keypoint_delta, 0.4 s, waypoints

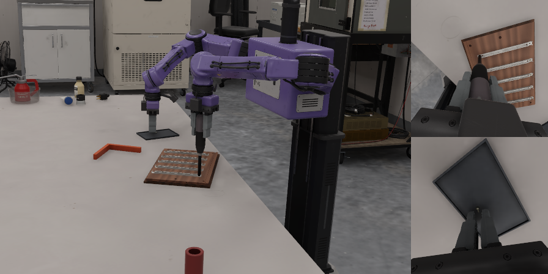R -192 644 2189, 0 100 0, 11 0 -99, 11. L 4 504 1694, 0 100 -1, -84 0 54, 32. Base. Camera 667, 1 29 96, 100 -4 0

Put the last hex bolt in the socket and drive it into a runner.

R498509499500499500500499500 L500504499508501496492501507 B500500500
